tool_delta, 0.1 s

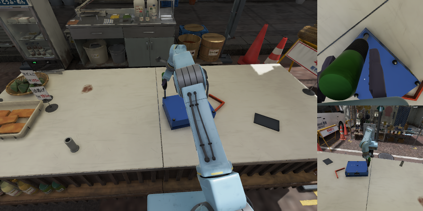R 48 556 774, -27 94 20, 35 -10 93, 50. Base. Camera 806, 0 72 70, 100 0 0

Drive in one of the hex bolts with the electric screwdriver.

R504498502500499500500 B500500500
